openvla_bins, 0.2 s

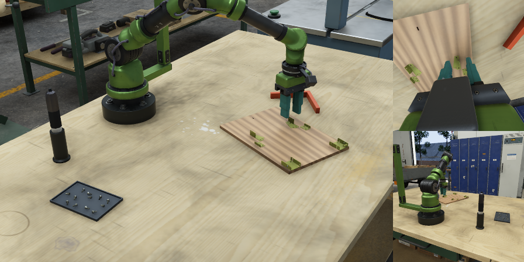R 280 -59 1541, 2 87 49, 83 -29 47, 36. Camera 1503, -2 -88 -48

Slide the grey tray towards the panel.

128 127 128 128 128 128 99
